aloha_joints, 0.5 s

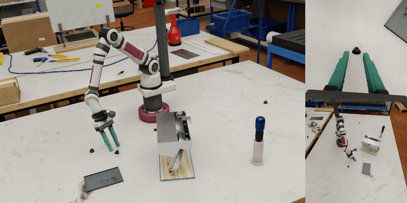R joints 66 40 114 31 40 39, 228 -286 35, 32 18 -93, 48 -88 0, 32. Camera 1382 -471 818, -85 29 -45, 37 92 -10
[1.148, 0.698, 1.997, 0.533, 0.702, 0.688, 0.40]

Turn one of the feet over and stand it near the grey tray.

[1.126, 0.749, 1.994, 0.614, 0.648, 0.660, 0.40]
